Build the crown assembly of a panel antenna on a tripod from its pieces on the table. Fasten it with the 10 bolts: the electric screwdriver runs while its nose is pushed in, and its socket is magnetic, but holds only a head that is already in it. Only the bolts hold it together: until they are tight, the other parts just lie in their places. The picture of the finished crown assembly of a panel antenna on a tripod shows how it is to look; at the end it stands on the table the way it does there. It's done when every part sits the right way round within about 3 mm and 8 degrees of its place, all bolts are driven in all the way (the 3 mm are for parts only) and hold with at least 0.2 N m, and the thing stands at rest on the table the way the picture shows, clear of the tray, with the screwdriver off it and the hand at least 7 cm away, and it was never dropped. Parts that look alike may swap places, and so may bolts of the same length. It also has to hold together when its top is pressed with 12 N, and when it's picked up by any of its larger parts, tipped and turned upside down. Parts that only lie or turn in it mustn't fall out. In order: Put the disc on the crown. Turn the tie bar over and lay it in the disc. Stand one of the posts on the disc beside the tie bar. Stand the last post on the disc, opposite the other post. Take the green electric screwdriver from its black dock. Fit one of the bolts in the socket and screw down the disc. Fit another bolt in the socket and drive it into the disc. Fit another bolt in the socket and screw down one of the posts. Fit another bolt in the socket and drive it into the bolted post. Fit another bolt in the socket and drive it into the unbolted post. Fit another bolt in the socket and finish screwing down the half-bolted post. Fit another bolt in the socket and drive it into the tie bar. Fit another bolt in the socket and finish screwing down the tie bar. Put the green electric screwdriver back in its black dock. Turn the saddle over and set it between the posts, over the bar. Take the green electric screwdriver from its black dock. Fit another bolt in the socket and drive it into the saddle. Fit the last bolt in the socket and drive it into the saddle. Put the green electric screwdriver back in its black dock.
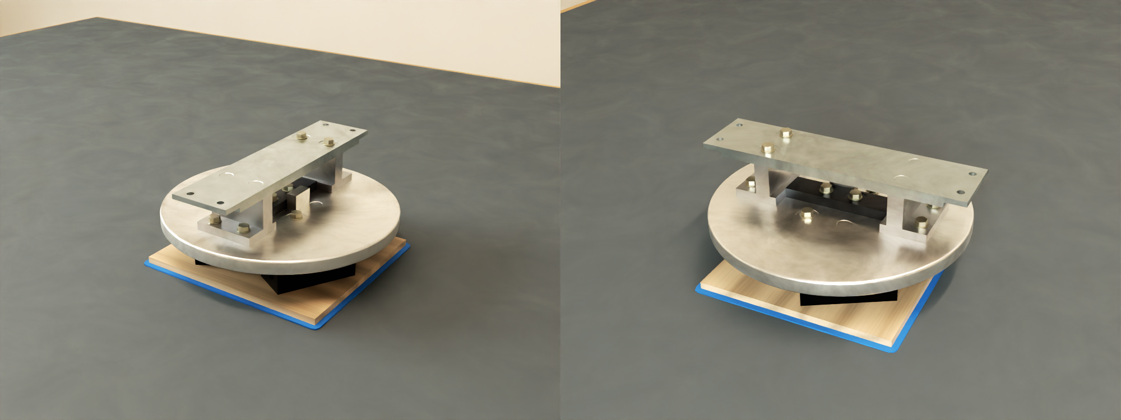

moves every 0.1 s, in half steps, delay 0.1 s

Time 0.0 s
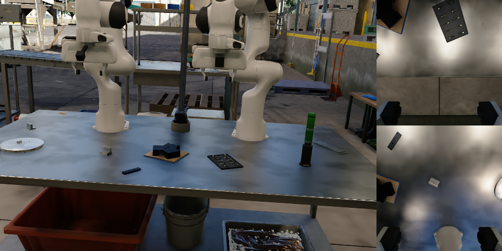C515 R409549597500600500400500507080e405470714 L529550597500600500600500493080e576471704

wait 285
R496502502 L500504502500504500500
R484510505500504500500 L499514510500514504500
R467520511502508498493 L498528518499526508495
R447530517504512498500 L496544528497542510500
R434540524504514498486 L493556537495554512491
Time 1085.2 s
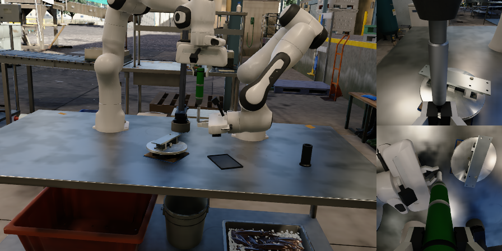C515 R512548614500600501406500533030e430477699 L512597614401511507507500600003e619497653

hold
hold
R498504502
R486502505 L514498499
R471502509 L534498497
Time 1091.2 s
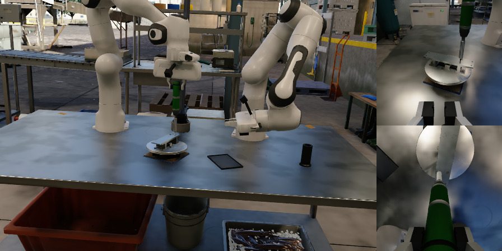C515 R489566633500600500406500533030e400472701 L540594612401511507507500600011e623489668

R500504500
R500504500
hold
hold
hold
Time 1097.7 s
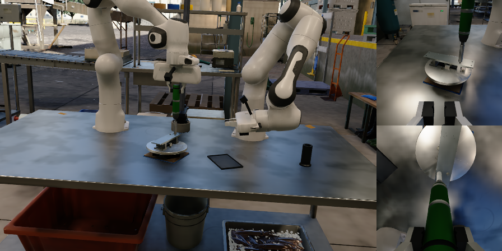C515 R489569633500600501406500533030e402472701 L540594612401511507507500600011e623489668

hold
hold
hold
R498506500
hold
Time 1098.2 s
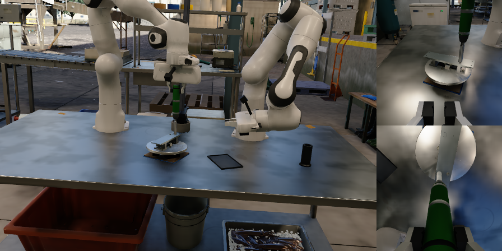C515 R489569633500600501406500533030e402472701 L540594612401511507507500600011e623489668

R500506500
hold
R500506500
hold
R500506500
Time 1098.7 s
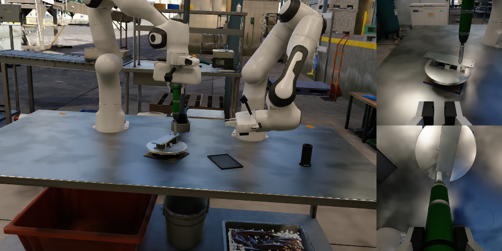C515 R489569633500600501406500533030e402472701 L540594612401511507507500600011e623489668

R500508500
hold
hold
hold
hold
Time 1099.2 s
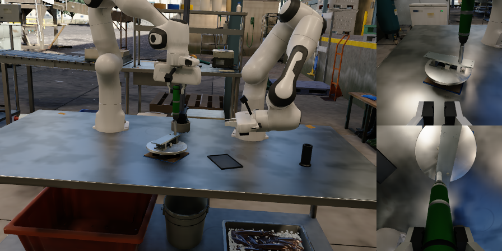C515 R489570633500600501406500533030e403472701 L540594612401511507507500600011e623489668

R500506500
hold
R500506500
R498506500
hold
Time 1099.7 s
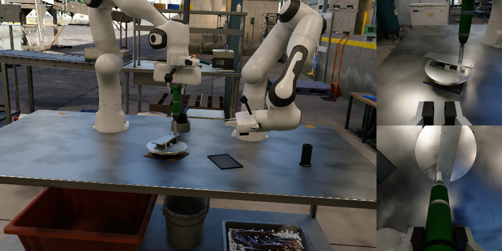C515 R489570633500600501406500533030e403472701 L540594612401511507507500600011e623489668

hold
hold
R500506500
hold
R498506500
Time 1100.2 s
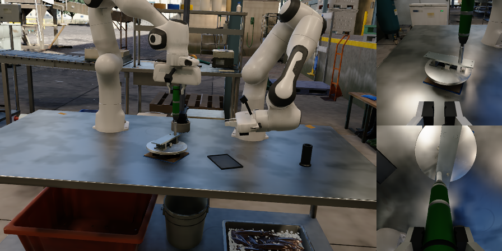C515 R489570633500600501406500533030e403472701 L540594612401511507507500600011e623489668

R498506500
R498506500
hold
R500506502
hold
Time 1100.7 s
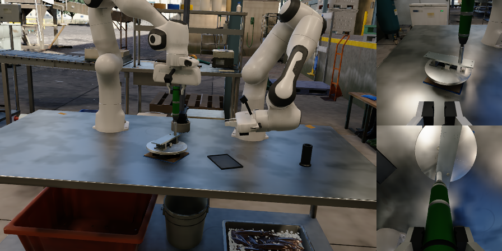C515 R489571633500600501406500533030e403472701 L540594612401511507507500600011e623489668

R500506500
R500506498
hold
R502506500
hold
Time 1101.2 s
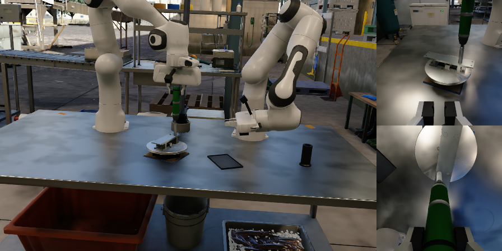C515 R489571633500600501405500532030e403472701 L540594612401511507507500600011e623489668

hold
R500506500
hold
hold
hold
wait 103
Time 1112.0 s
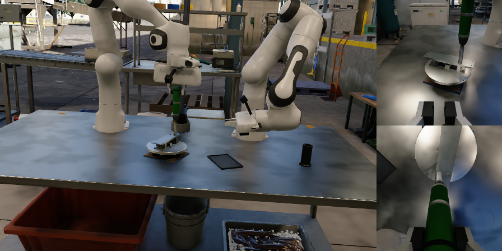C515 R489571633500600501406499533030e404472701 L540594612401511507507500600011e623489668

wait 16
L498498500500500500504
R498500500 L492492501
R498490500 L484482503500500502512
R498476500500498500500 L473466508
R500462498500492500500e478502496 L461452511500500504511
R495454490500470500500 L447442517500500504500
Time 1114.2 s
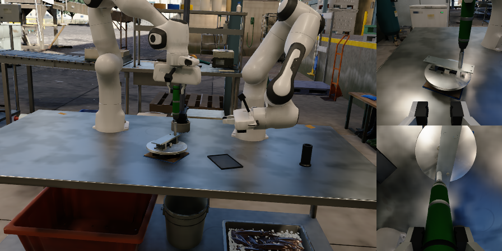C515 R489569633500600501405500533030e402472701 L536590613401510507507500600023e620487670

R487458485500448500500 L435438520501500506513e445460539
R480468480500434500500 L428448522
R480478478500428500500e477504488 L425460519501500506510
R480486476500426500500 L418478521501500506500
R482490473500426500500 L410492526501500506504
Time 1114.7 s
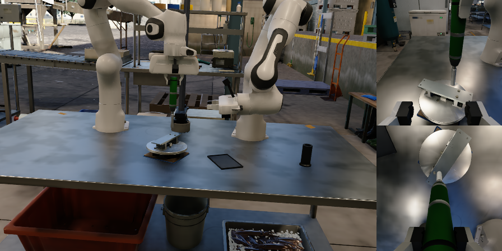C515 R485560629500600501401500485030e395472699 L519576618401507508508500600056e607478677

R484494475500434500500 L414500526
R488494479500444500500e491504489 L427502516
R491496485500458500500 L447502509500498502500
R493498493500472500500 L464502503
R496500498500486500500 L482500498
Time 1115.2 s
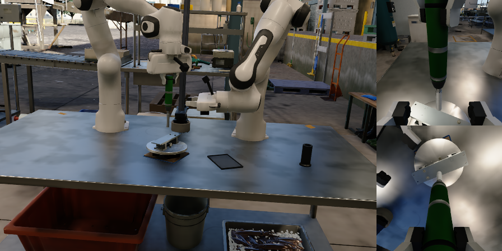C515 R482558623500600501425500434030e393473696 L499576623400504508508500600060e602480669

R498498500500494500500
L500500498
R500498500
hold
hold
hold
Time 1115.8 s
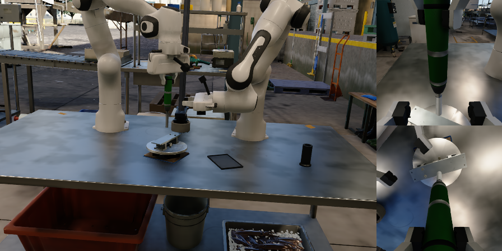C515 R481559623499600501430500429030e392473696 L497576623400504507507500600060e602480668

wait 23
L498500500500500500503
L488500501
L474500500500500500496
L456500504
L440500505502500502500
L438502507
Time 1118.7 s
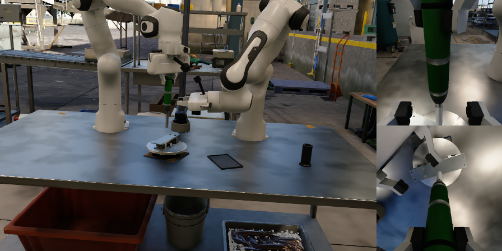C515 R481559623499600501430500429030e392473696 L490576623400503507507500600056e600481665

L448502504
L462502501
L472502500
L484500499
L492498499
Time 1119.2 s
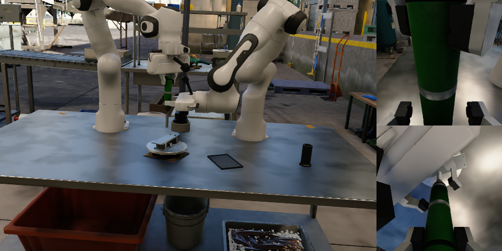C515 R481559623499600501430500429030e392473696 L478576624400502507507499600056e596485657

L496500498
L498500500
hold
hold
L500500500500500500460
L500500500500500500460
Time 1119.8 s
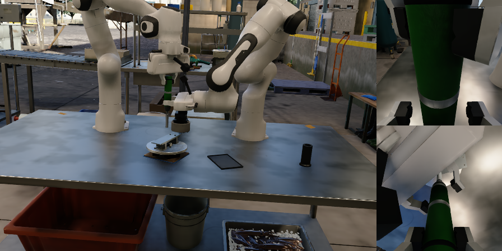C515 R481559623499600501430500429030e392473696 L478576624400503507507499600056e595485656

L500500500500500500460
L500500500500500500460
L500500500500500500470
hold
hold
R500500500
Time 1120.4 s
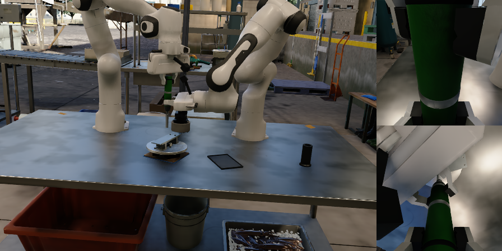C515 R481559623499600501430500429030e392473696 L478576624400503507507499600030e595485656

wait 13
R500500500500500500524
hold
hold
hold
hold
hold
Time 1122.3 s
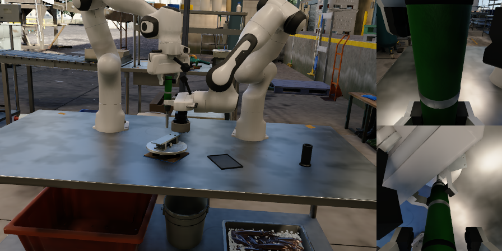C515 R481559623499600501430500429054e392473696 L478576624400503507507499600030e595485656

R500498500
R500488500
R500474498
R500456496
R500442496
R500438498e480504498
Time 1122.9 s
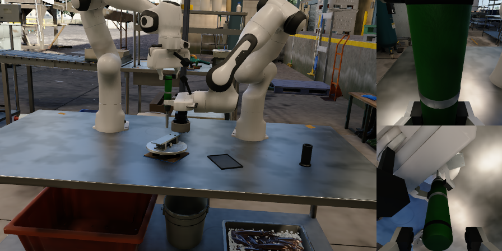C515 R481552623500600501430500429054e391473696 L478576624400503507507499600030e595485656

R498442500
R500456502
R502472502
R502488500
hold
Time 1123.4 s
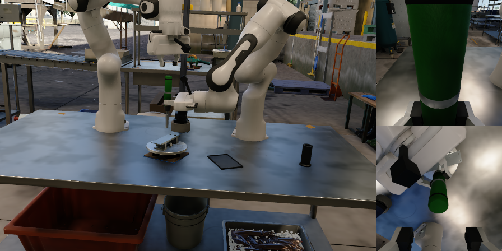C515 R481540623500600501430500429054e387474696 L478576624400503507507499600030e595485656

hold
hold
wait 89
R500496500 L506500499500502498500
R500488500 L520500498495504492500
R500480498 L538498495491508487500
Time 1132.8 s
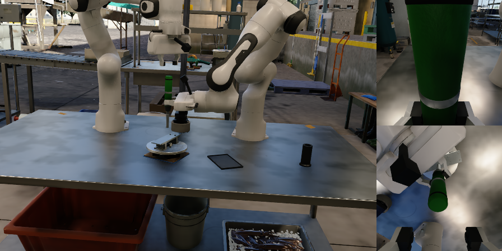C515 R481540623499600501430500429054e387474696 L479576624400504508508499600030e595485657

R499468494 L560496493488514479500
R492460483 L582496491486520473500
R480460454 L596502492483526469500
R464472427e519498490 L604506491483532469500
R452486412 L610502493485536469500
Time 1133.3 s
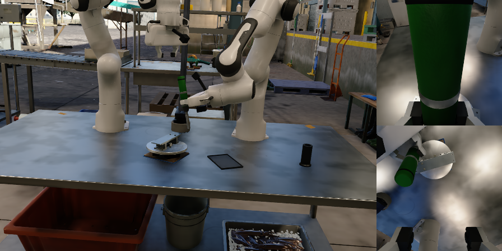C515 R478531616499600501430500428054e389474697 L498576622407528522525508596030e591475675

R448498408 L610498495485536471500
R450506406 L606496495488538475500
R452510404e578496495 L604498495490542477500e503498514
R452510406 L606498495494544478500
R452508410e650514511 L608496497496544480500e472494496
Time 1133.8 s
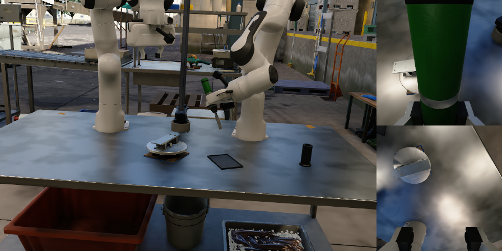C515 R465531591500600502430501428054e402473695 L526577620428552546559509580030e600474683

R448518410496500500500 L610496494501544484500e459496488
R438538409 L612496494503546486500e468502475
R429548422 L610492496507546487500
R428556436 L608492497509546489500
R422564453 L608496497513548491500
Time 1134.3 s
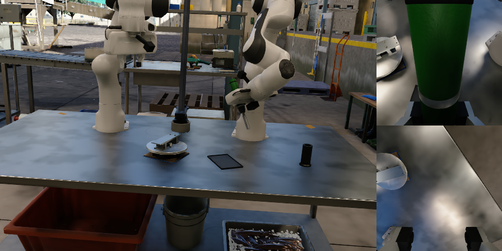C515 R449539570500600501431500428054e432480689 L555576619459559569586499551030e595475679

R423572470 L612498494517548492500e586544446
R425580490 L614496494520546494500
R430584508e498500498 L616496492524544496500
R438584525 L616494490528542498500
R447582543 L615494488530540499500e546556446
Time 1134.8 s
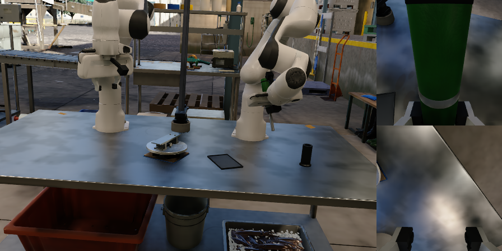C515 R429558565500600501430500428054e433483683 L585574618494548588599490512030e613484667

R455578560 L612494490532538501500
R462578570 L612496492536538501500
R462574572e468478529 L608498493538534503500e530558453
R460572570500500500500 L602504491540530503500
R463566565 L588516492536526501500
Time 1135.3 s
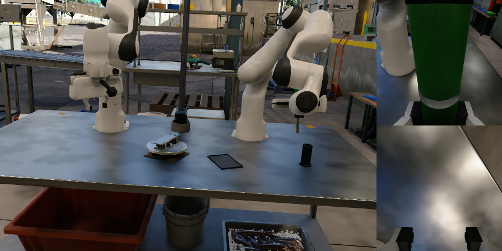C515 R418579582500600500430500428054e427478689 L614573615522520595598494479030e622498655

R469558559 L566526494530520501500
R480542544 L538532497518512500500
R486526527e494498505 L516534499e513532485
R491512513 L504532498
R496504504 L502536500
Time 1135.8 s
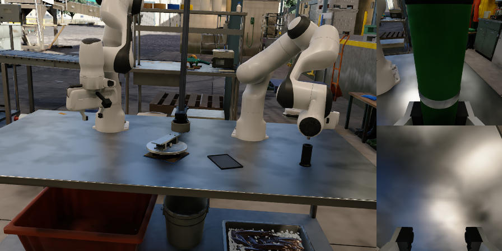C515 R412590593500600500430500428054e420475692 L626580614533504594594499467030e627509648

L498540500
R500500500 L500548504
L500550502
L500552500
L502550498e509536485
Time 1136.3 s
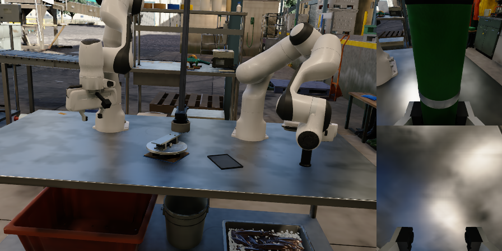C515 R411591594500600500430500428054e420475692 L626592615533503594594499467030e628516644

L502548496
L502538498
L500528498
L502518500
L500514500
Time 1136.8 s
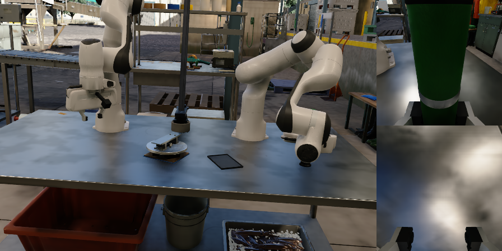C515 R411591594500600500430500428054e420475692 L627603614533503594594499467030e629523641

L498508500
L498506500
L498504500
hold
L500502500
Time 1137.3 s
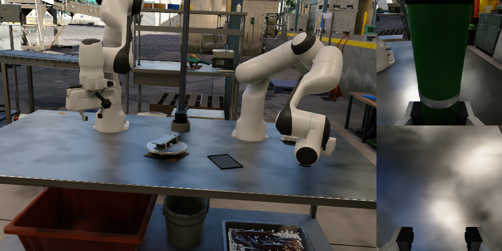C515 R411591594500600500430500428054e420475692 L627605614533504594594499467030e629525640

L500502500
L498502502
L498502502
hold
hold
hold
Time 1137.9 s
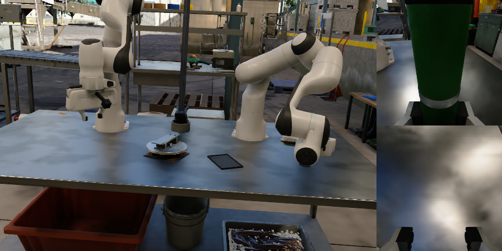C515 R411591594500600500430500428054e420475692 L627606614533504594594499467030e629525640

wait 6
L498502502502500502526
hold
L500502502500500500500
hold
hold
hold
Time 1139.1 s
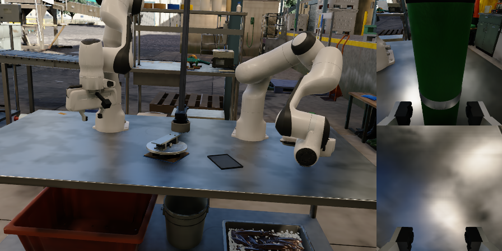C515 R411591594500600500430500428054e420475692 L627606614533503594594499467056e629525640

L497498494
L492498483
L489498469e488520483
L488498455
L485498447
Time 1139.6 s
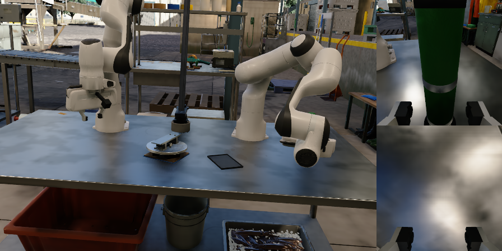C515 R411591594500600500430500428054e420475692 L625606610533504594595499467056e628527638

L481496443
L484498453
L487500465
L492500479
R500500500 L495500488
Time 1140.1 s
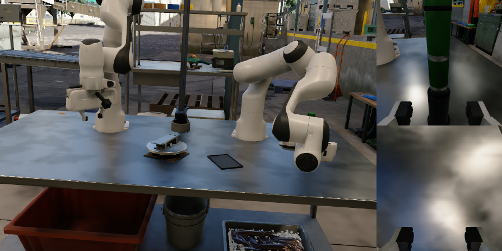C515 R411591594500600500430500428054e420475692 L621605598533504594595499467056e620533631

hold
hold
hold
L500500500
hold
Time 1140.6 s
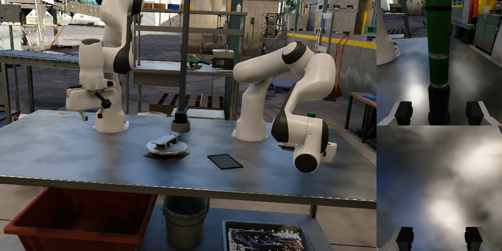C515 R411591594500600500430500428054e420475692 L621605597533503594594499467056e619534630

hold
hold
hold
hold
hold
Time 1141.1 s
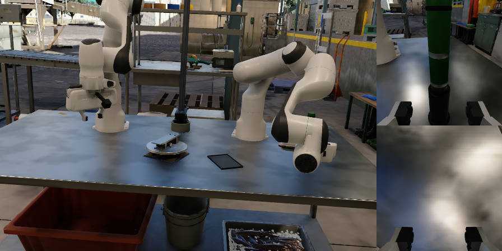C515 R411591594500600500430500428054e420475692 L621605597533503594594499467056e619534630

done
